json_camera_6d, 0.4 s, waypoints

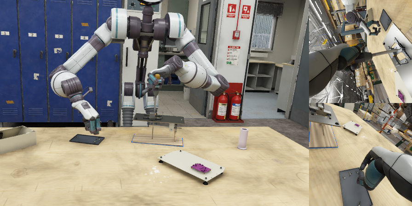R -301 150 1344, 3 95 32, 67 22 -71, 0, tips 24 46 133, 27 71 135, 9 55 93. L 27 -68 1346, 17 62 -77, 96 9 28, 0, tips 83 -119 98, 31 -42 88, 7 -42 73. Base. Camera 532, 6 -97 -24
{"right": {"position": [-0.301, 0.150, 1.344], "rotation": [0.739, -0.238, 0.630, 0.672, 0.215, -0.708], "gripper": 0.000, "thumb": [0.024, 0.046, 0.133], "index": [0.027, 0.071, 0.135], "middle": [0.009, 0.055, 0.093]}, "left": {"position": [0.027, -0.068, 1.346], "rotation": [-0.239, 0.781, 0.577, 0.956, 0.085, 0.281], "gripper": 0.000, "thumb": [0.083, -0.119, 0.098], "index": [0.031, -0.042, 0.088], "middle": [0.007, -0.042, 0.073]}, "base": [0.000, 0.000, 0.000]}

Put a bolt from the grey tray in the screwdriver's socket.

{"right": {"position": [-0.301, 0.150, 1.344], "rotation": [0.739, -0.238, 0.630, 0.672, 0.215, -0.708], "gripper": 0.000, "thumb": [0.024, 0.046, 0.133], "index": [0.027, 0.070, 0.135], "middle": [0.009, 0.055, 0.092]}, "left": {"position": [0.027, -0.070, 1.345], "rotation": [-0.240, 0.781, 0.577, 0.956, 0.086, 0.281], "gripper": 0.000, "thumb": [0.083, -0.118, 0.098], "index": [0.031, -0.043, 0.081], "middle": [0.008, -0.046, 0.069]}, "base": [0.000, 0.000, 0.000]}
